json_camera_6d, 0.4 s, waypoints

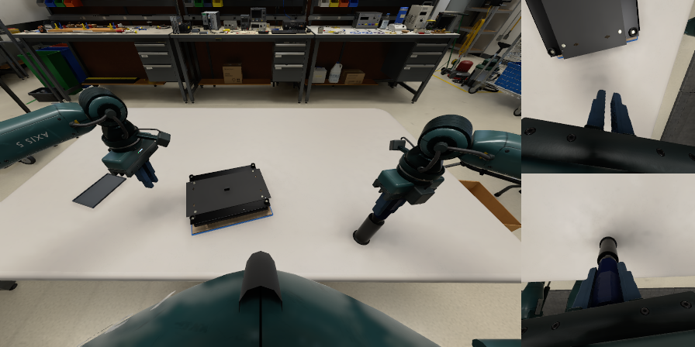R 309 87 458, -1 71 70, 98 -12 13, 29. L -298 20 500, 0 71 71, -17 70 -70, 10. Base. Head 0 45. Camera 1300, 0 -71 -71
{"right": {"position": [0.309, 0.087, 0.458], "rotation": [-0.175, -0.692, 0.700, 0.985, -0.119, 0.129], "gripper": 0.029}, "left": {"position": [-0.298, 0.020, 0.500], "rotation": [0.985, 0.119, -0.123, -0.171, 0.698, -0.696], "gripper": 0.010}, "base": [0.000, 0.000, 0.000], "head": [0.000, 0.786]}

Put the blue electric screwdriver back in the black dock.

{"right": {"position": [0.309, 0.089, 0.459], "rotation": [-0.176, -0.693, 0.699, 0.984, -0.120, 0.129], "gripper": 0.000}, "left": {"position": [-0.298, 0.020, 0.499], "rotation": [0.985, 0.119, -0.123, -0.171, 0.698, -0.696], "gripper": 0.010}, "base": [0.000, 0.000, 0.000], "head": [0.002, 0.786]}
